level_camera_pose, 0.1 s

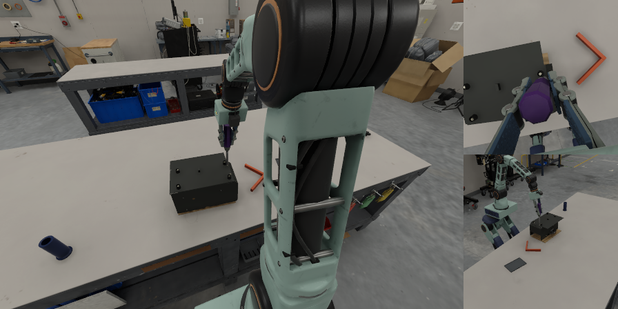R -19 405 563, -10 96 24, 95 2 32, 27. Base. Camera 691, 0 65 76, 100 0 0
R495601391490596524595502532027 B500500500

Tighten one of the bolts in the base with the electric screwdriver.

R495602391491597524595501532000
